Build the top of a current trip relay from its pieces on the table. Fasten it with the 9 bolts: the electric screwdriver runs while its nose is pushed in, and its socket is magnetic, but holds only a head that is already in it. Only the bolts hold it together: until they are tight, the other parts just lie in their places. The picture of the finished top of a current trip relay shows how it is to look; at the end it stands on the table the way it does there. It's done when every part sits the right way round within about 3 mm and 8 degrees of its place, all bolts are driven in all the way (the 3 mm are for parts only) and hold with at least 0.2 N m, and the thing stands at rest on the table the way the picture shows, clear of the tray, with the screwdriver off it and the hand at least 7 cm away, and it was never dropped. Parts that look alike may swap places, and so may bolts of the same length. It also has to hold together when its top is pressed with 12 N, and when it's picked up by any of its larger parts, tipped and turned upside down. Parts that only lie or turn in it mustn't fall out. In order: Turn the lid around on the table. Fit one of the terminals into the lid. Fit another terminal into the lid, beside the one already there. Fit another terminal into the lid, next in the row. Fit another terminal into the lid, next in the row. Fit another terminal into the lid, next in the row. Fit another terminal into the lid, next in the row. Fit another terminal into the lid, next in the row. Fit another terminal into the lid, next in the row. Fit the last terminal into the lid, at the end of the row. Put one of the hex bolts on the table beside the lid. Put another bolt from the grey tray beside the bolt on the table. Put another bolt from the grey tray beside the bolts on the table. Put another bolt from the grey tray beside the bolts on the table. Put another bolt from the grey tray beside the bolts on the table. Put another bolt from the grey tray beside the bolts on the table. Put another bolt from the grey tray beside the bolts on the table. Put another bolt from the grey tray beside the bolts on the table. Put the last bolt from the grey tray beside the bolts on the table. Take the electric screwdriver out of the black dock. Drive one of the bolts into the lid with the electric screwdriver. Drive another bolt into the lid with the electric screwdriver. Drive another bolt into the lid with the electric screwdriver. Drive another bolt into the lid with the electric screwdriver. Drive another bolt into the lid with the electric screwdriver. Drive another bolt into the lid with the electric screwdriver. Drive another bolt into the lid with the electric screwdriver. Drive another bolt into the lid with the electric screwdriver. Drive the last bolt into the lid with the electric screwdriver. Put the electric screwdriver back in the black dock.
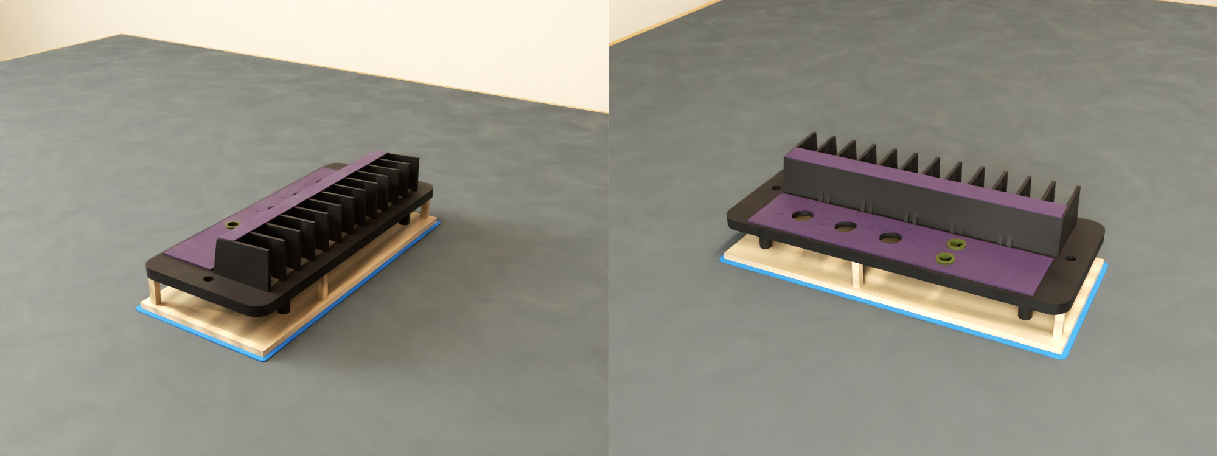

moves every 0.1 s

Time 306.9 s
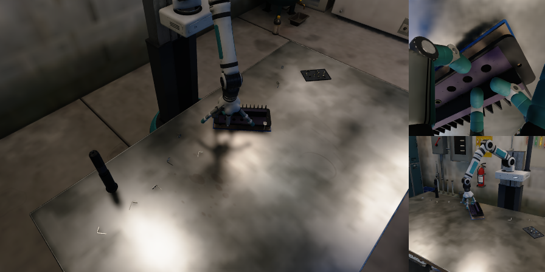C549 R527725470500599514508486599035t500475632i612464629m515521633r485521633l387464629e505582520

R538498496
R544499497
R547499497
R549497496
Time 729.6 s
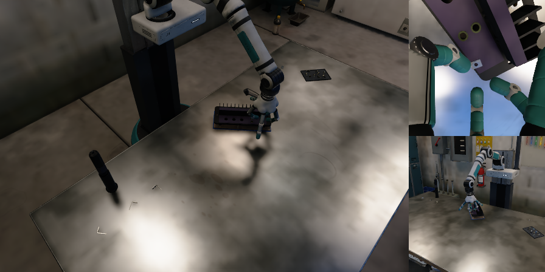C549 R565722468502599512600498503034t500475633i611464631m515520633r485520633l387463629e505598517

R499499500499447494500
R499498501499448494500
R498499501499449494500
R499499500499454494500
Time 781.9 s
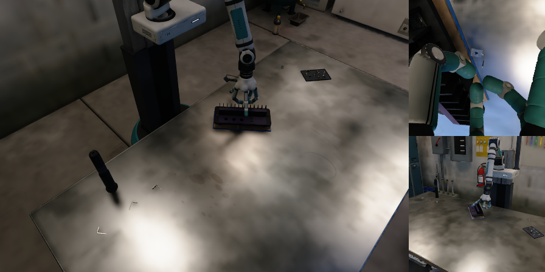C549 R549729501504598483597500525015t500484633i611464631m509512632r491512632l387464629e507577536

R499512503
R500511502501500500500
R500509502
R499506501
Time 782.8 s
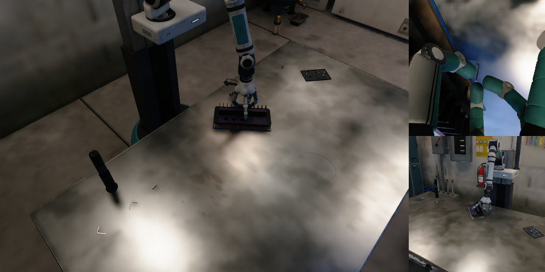C549 R549736502504599484597500525015t500485633i611464631m509512632r491512632l387464629e510581535

Rt500505500r503496500
Rt500505500m497496500r503496500
Rt500505500m497496500r503496500
Rt500505500m497496500r503496500
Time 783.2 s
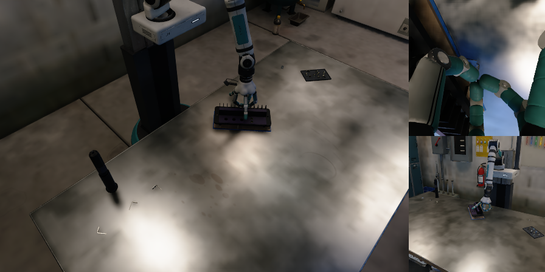C549 R549736502504599484597500525005t500490633i611464631m507508633r493509633l387464629e510581535

Rt500505500m496496501r504495501
Rt500501499m498500499r502499499
Rt500502497i500500499m498498497r502498496l502500502
Rt500504495i497501502m497496495r503496494l506502505
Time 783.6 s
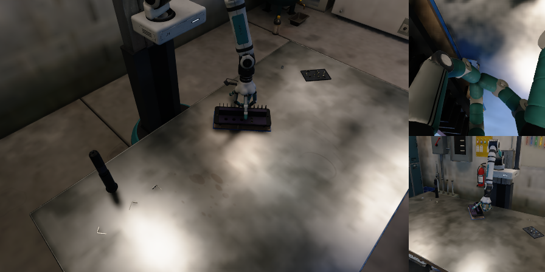C549 R549736502504599484597500525000t500493633i611464631m505506633r494507634l387463629e510581535

Rt500506495i494502505m497496495r504496494
Rt500505496i494502505r504496496l506502505
Ri496501503l506502505
Ri497501502l506502505
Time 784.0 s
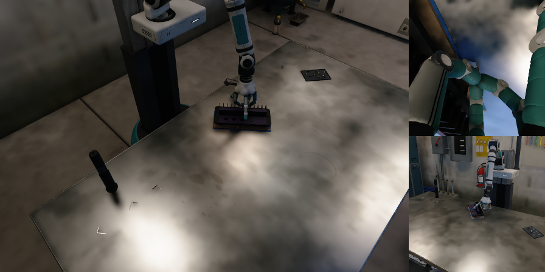C549 R549736502504599484597500525000t500495631i602467638m505506632r495506632l392465633e510581535

R498498500l506502505
R498497501l506502505
R498496501l506502505
R499495502l506502505
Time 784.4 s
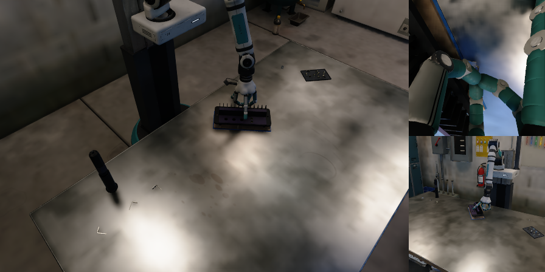C549 R549735502504599484597500525000t500495631i597469642m505506632r495506632l394466636e509581535

R499493502i503499498m497496497
R498491502
R498488501
R499485500
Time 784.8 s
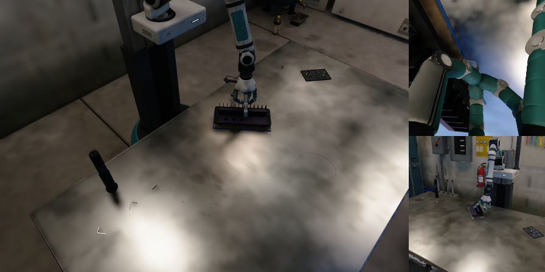C549 R549731503504599484597500525000t500495631i598468642m505506632r495506632l399467639e508578537

R499486499
R499491499
R499497500
hold
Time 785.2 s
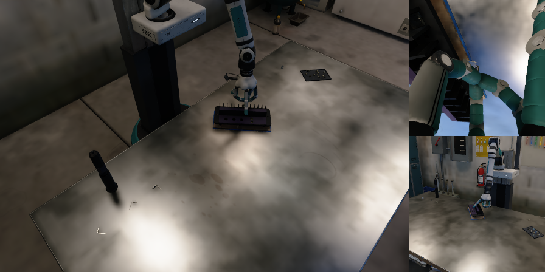C549 R549728503504599484597500525000t500495631i598468641m505506632r495506632l400468640e506575537

hold
hold
hold
hold
hold
hold
hold
hold
hold
hold
hold
Rt500504497
hold
Rr504496496
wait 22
Rm498496497
hold
hold
hold
hold
hold
hold
hold
hold
R499498501
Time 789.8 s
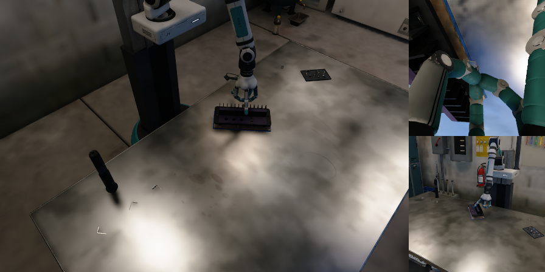C549 R549728503504599484597500525000t500494631i598468641m506505632r495506632l400468640e506575537

R500496503
R501493507
R503489514501500500500
R505488520502500501500
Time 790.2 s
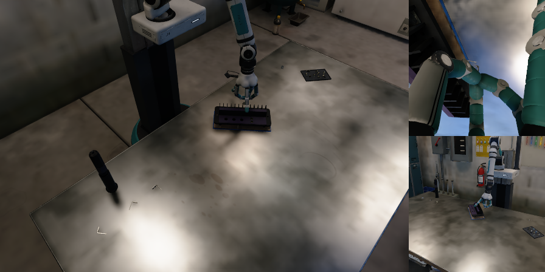C549 R550725506504599484597500525000t500494631i598468641m506505632r495506632l400468640e506573540

R508491525
R510495528502500500500
R510497531503500500500
R510499532503499500500
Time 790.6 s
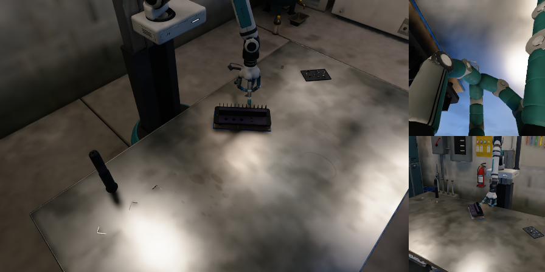C549 R553723516503599486597500525000t500494631i598468641m506505632r495506632l400468640e508571546

R510504530503500501500
R509508527
R508513521502500500500
R506515516502499500500r503495495
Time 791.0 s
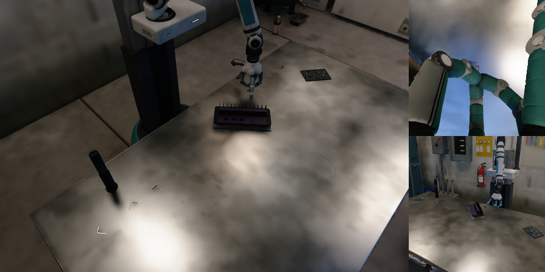C549 R558725528502599489597501525000t500494631i598468641m506505632r495506632l400468640e512574552

R503515510
R501513506501500500500
R499511502
R499509500
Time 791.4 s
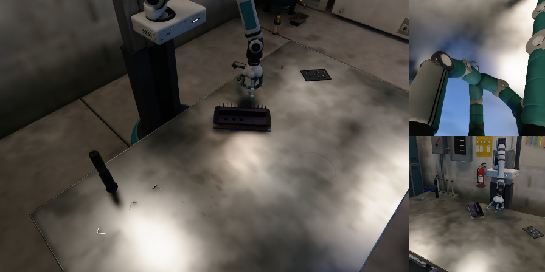C549 R559732532501600491597501526000t500494631i598468641m506505632r495506632l400468640e516578552

R499507499
R499504500t500503498m498497498r503497497
R499501500t500501499i501500500m499499499r501499499
Rt500499500m500501500r500501500
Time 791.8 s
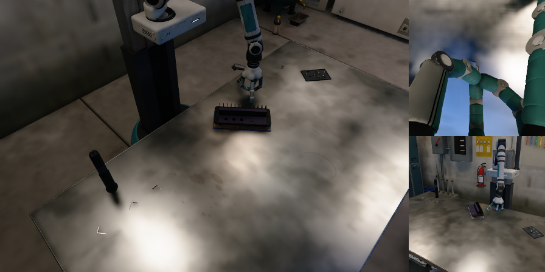C549 R559735532502600491597501526000t500494632i598468641m506505632r495506632l400468640e517580552

Rr499501500
Rt500499500m501501500
Ri499500501r499501500
Rt500497499i500500501m502503499r498502499
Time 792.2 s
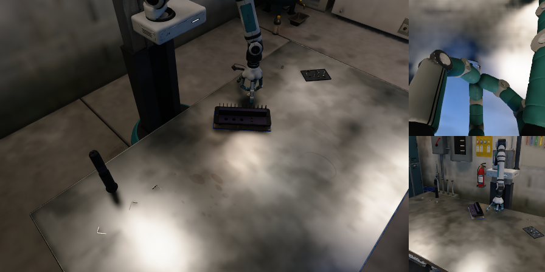C549 R559735532502600491597501526002t500493632i599468641m507507632r494507633l400468640e517580552

Rt500492500i504498497m504506500r496506500l496499497
Rt500489500i508497494m505509500r495508500l493498495
Rt500488501i509497493m506510501r494510500l491497492
Rt500488501i507498495m506510501r494510500l491497492
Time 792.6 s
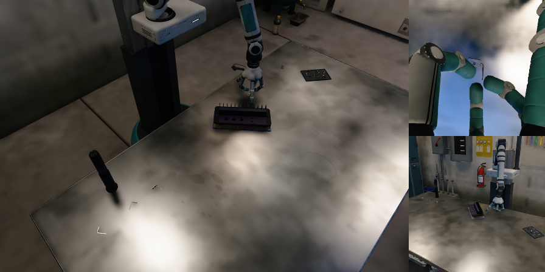C549 R559735532502600491597501526016t500484632i602467639m510513632r490513632l396466637e517580552

Ri504499497l493497494
Ri504499496
Ri505498496l494498494
Rl497499497
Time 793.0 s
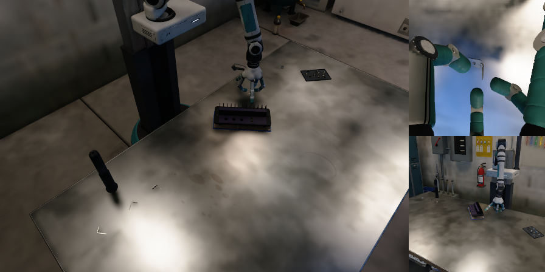C549 R559735532502600491597501526035t500474633i607465634m515521633r485521632l389464631e517580552

R498498500i507498494
R498496500i504499496
R498493500i504499496
R498490500
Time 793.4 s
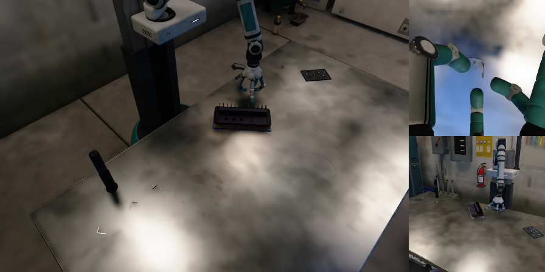C549 R559734532502600491597501526036t500474633i611464630m515521633r485521632l387463629e516579552

R499486500
R499485500
R499489500
hold
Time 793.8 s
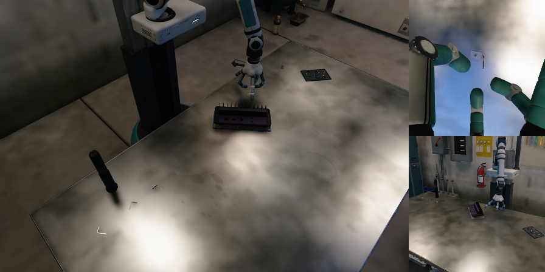C549 R559729532502600491597501526036t500474633i613463629m515521633r485521632l387463629e514575552

hold
hold
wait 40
R499499501500503499500
R499499501500507499500
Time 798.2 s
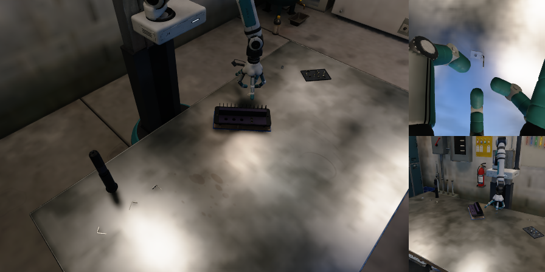C549 R559729532502600491597500524036t500474633i613463629m515521633r485521632l387463629e514575553

R497498502501514499500t500503500m498498500r502498500
R496497504502523498500t500503498i498500502m498497498r502498499l502501502
R495497505502531498500t500507496i495502504m496494496r504495497l505502505
R496498506502536498500t500511493i494502505m494491494r506492494l506502505
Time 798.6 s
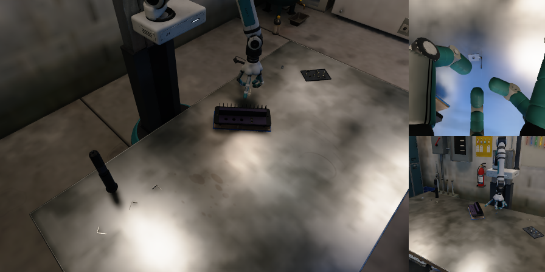C549 R558728534502600493600498499032t500476632i613463629m514519632r486520632l387463629e513574553

R496498506502538497500t500510494i494502505m494492495r506492495l506502505
R496498506502539497500t500511494i494502505m493491494r506491494l506502505
R495497505502539498500t500506498i494502505m496494497r504494497l506502505
R495497506502539499500t500492507i507498495m504506506r496505506l493498494
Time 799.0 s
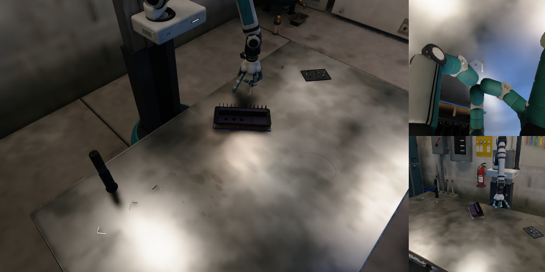C549 R557727536501600495580496440006t500490624i604466636m507509625r492510626l395466636e513573554

R495497506502539499500t500491508m504507507r496506507l492497493
R495497507502539498500m504506506r497505506l493498494
R495498507501539498500t500501502m500500502r501500502l496499496
R496498507501539499500t500503499i501500499m499498499r502498499l499500499
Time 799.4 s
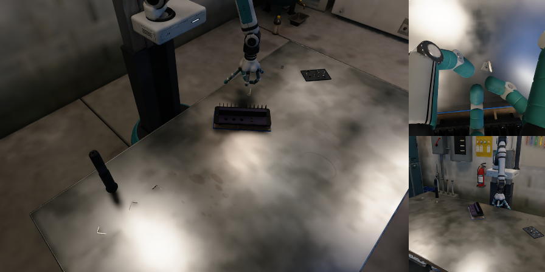C549 R555727539501600496534496406021t500482632i611464631m511515632r489515632l388464630e512572555

R496498507502540500500t500508495i498500501m495493495r505494495l503501503
R496498507502540499500t500512491i495501504m492490492r507490492l506502505
R496498506502537499500t500509494i493502505m494492494r505492494
R496498506501533500500t500504498i495502504m497496498r503496498l506502505
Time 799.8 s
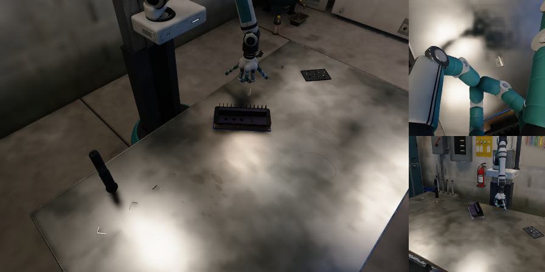C549 R554726542500600499477499403001t500493625i604466637m506506627r494507627l393466634e512571555

R497498505501527500500t500491508i509497492m503507506r497506506l494498495
R497498504501519500500
R498498502501511500500
R498499500500504500500
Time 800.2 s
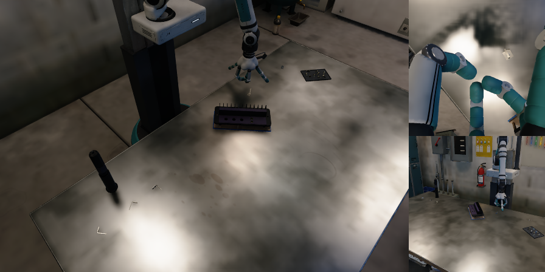C549 R553726544499600500450500413012t500485632i609465633m508511632r491511632l389464631e511571556

hold
R499499500
hold
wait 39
R500500499t500503500m499498500r502498500
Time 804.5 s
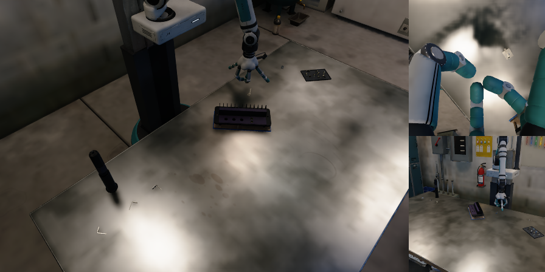C549 R553726544499600500449499414016t500484633i611464631m509513633r491513633l387464629e511571556

R505502497t500505500m497496500r503496500
R511506494t500505500
R518511491t500503498i501500499m498497498r502497498l501500500
R520515491t500508494i498501502m496493495r505493494l503501503
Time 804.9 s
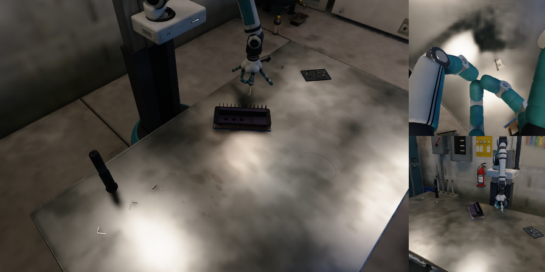C549 R559730541499600500449499414006t500489632i611464631m507509632r493509633l388464630e514575555

R515517492t500501500i502499498m499499500r501499500l500500499
R509517493i503499497
R502514495i503499497
R497509496l498499498
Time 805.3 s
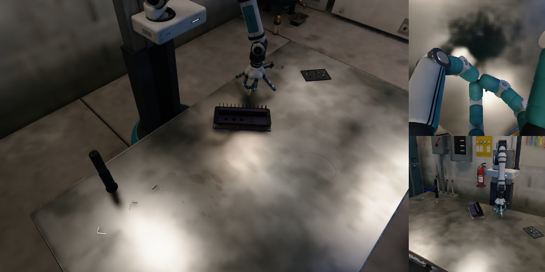C549 R563736539499600500449499414004t500490632i612463630m507508633r493508633l391465632e518583553

R495503495l498499498
R494500494
R494498493l496499496
R494496493
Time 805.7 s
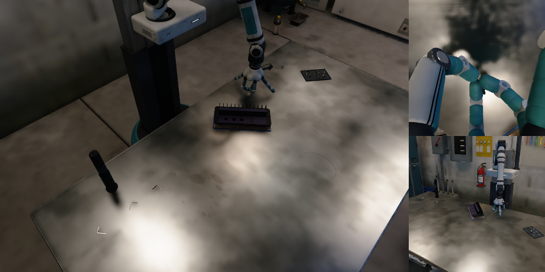C549 R561737536499600500449499414005t500490632i611464631m507509633r493508633l391465633e518583551

R494494492l496499496
R494494492
R494495491
R493497490
